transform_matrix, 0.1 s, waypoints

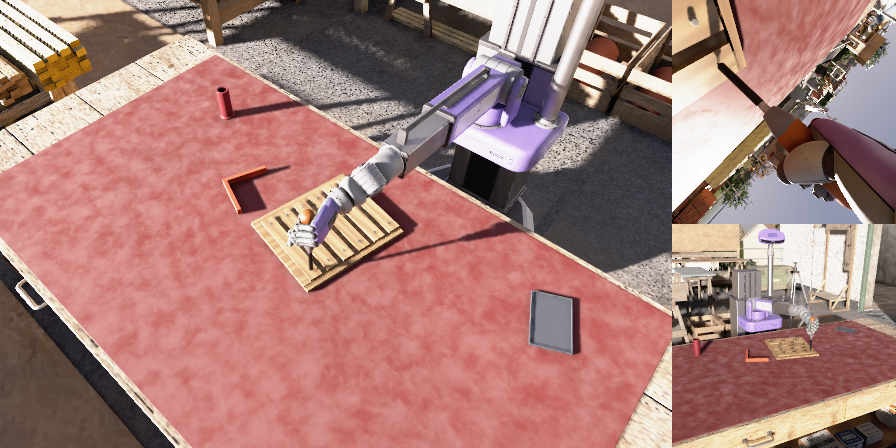R 913 -64 168, 64 -76 -11, 73 64 -23, 0, tips 36 65 102, 19 31 74, 6 29 74, -9 26 68, -20 27 67. Base. Camera 1391 502 1092, -48 -41 -77, -64 77 0
matrix: -0.245 0.729 0.639 0.913 -0.069 0.645 -0.761 -0.064 -0.967 -0.230 -0.107 0.168; gripper: 0.000; thumb: 0.036 0.065 0.102; index: 0.019 0.031 0.074; middle: 0.006 0.029 0.074; ring: -0.009 0.026 0.068; little: -0.020 0.027 0.067
base: 0.000 0.000 0.000

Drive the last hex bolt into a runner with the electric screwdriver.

matrix: -0.248 0.729 0.638 0.913 -0.062 0.645 -0.761 -0.066 -0.967 -0.228 -0.115 0.168; thumb: 0.034 0.069 0.100; index: 0.020 0.031 0.067; middle: 0.006 0.028 0.072; ring: -0.008 0.026 0.060; little: -0.017 0.029 0.051
base: 0.000 0.001 0.000
